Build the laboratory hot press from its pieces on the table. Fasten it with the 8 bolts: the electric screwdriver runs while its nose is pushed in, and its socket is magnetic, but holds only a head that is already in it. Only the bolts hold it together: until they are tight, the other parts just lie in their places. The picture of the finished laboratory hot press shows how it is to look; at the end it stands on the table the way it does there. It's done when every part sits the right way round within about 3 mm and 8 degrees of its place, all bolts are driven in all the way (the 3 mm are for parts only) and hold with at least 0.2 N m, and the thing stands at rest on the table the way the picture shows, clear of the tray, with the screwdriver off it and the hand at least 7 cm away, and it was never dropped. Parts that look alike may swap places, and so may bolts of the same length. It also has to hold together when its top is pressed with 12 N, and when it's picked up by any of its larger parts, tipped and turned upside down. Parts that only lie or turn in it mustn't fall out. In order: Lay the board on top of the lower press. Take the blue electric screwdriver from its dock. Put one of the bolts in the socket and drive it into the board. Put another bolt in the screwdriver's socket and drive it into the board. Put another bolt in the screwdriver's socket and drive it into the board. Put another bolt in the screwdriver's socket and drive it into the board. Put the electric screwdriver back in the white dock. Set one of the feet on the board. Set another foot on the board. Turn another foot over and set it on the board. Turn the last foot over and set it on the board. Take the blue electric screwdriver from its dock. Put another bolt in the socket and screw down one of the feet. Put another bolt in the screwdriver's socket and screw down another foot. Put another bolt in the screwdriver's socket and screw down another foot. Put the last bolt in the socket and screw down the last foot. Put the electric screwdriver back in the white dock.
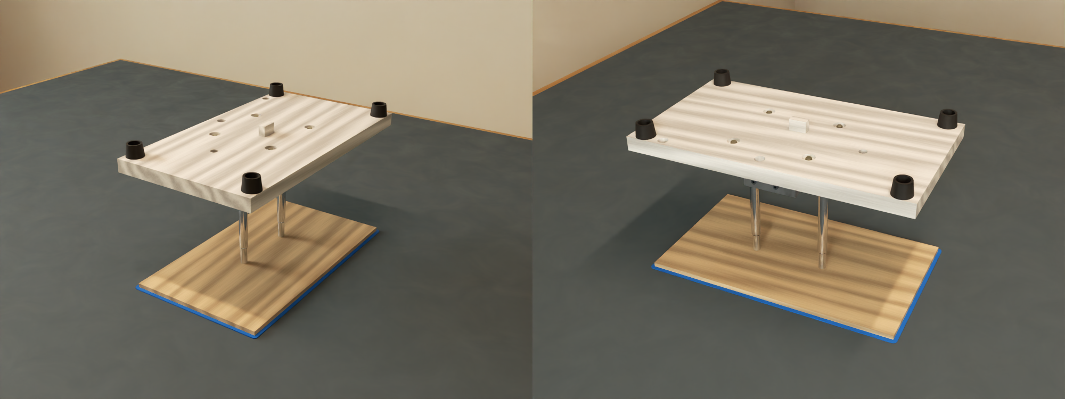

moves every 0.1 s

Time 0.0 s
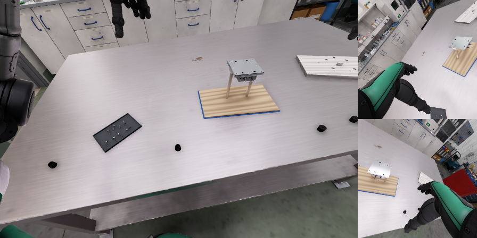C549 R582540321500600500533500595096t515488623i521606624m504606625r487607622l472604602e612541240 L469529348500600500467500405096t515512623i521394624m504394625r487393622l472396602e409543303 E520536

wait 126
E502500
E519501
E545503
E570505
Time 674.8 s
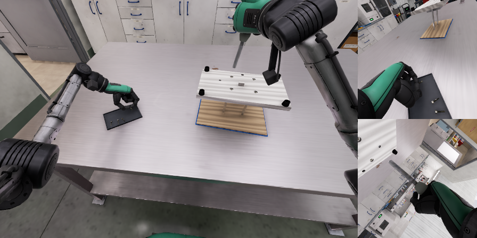C549 R549534370555510583417514553000t535563603i520537568m506536568r490532565l479530563e589573270 L447617369521595475417504444000t518459605i519446607m507455563r490457556l478458551e417575287 E507539

R454499488503486505500 L527485488489494488500
R459500489502487504500i500508488 L526487489489494488500
R468500491501490503500r499509487 L524488489488495487500t501497499
R474500494501492503500 L524488489487496487500
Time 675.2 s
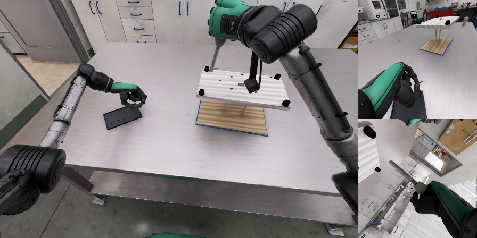C549 R531534366539510592408507538000t535563603i520537568m506536568r490532565l479530563e585575270 L459611363540584463423508436000t518459605i519446607m507455563r490457556l478458551e420578285 E507539

R476501494501492503500 L523489490487496488500
R477504494501491503500 L523490490487497488500
R478507494502491503500 L522489490486497488500
R479510494502491503500 L522489490485498489500
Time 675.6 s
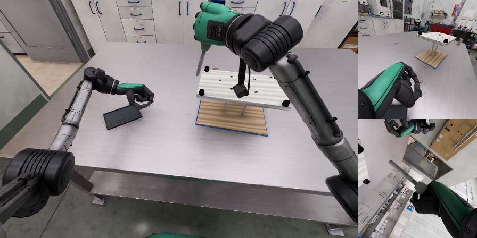C549 R521536364527509596404503527000t535563603i520537568m506536568r491532565l479530563e583578269 L469606359555567450428508431000t518459605i519446607m507455563r490457556l478458551e424581284 E507539

R479511495502492503500l498511486 L521490490485498490500
R481514496501492503500r500509487 L521491491485499491500
R483517497501492503500 L520491491485499491500
R486518497501493502500 L521491491484499491500
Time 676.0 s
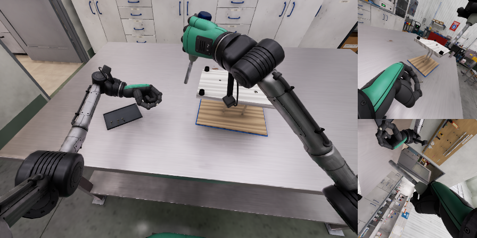C549 R513541362517507598401499517000t535563603i520537568m506536568r491532565l478530563e583581266 L477601355563549440430503429000t518459605i519446607m507455563r490457556l478458551e429583284 E507539

R487517497501493502500 L521492490484499492500
R489516497501494502500 L521491491484498492500
R491515498501494502500l499511485 L520491491485498491500
R493513498500495502500 L518493491487498491500e503507492
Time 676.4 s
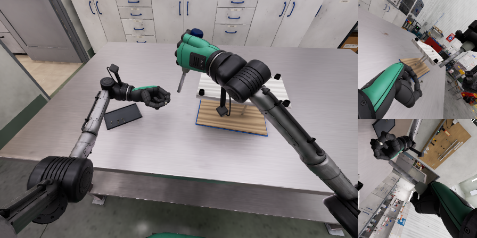C549 R506550361506505600400495506000t535563603i520537568m506536568r491532565l478530563e584584263 L487596350570522432432493427000t518459605i519446607m507455563r490457556l478458551e434586282 E507539

R495510499500496501500r499509487 L515494492489498493500
R496509499 L511495494491498494500
R496508499500498500500 L509496495494498495500e500506494
R497507500 L506497496496499497500
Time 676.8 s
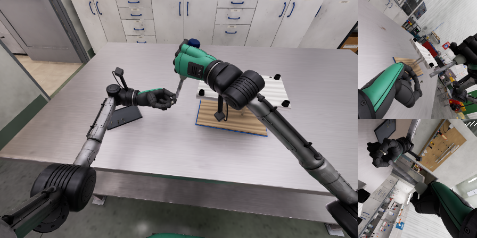C549 R504554361502505600400494502000t535563603i520537568m506536568r491532565l479530562e585584261 L493594348573507432433490426000t518459605i519446607m507455563r490457556l478458551e434589279 E507539

R498505500
R498504500
R498503500r498509487 Lt500496499
R499503500
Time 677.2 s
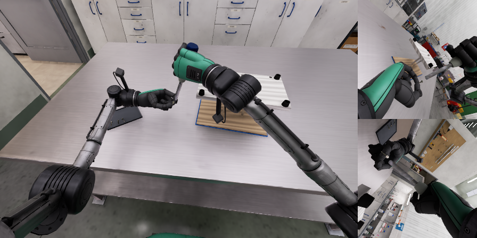C549 R504557361501505600400494502000t535563603i520537568m506536568r491532565l479530562e584585261 L493594347574505432433489426000t518459605i519446607m507455563r490457556l478458551e434589278 E507539

hold
hold
Li501505497
hold
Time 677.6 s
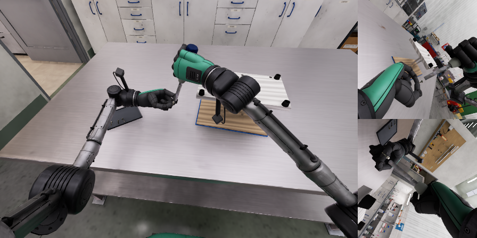C549 R504557361501505600400494501000t535563603i520537568m506536568r490532565l479530562e584585261 L493594347574505432433489426000t518459605i519446607m507455563r490457556l478458551e434589278 E507539

Rr499509487
hold
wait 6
Rl499511486 Lt501497498
hold
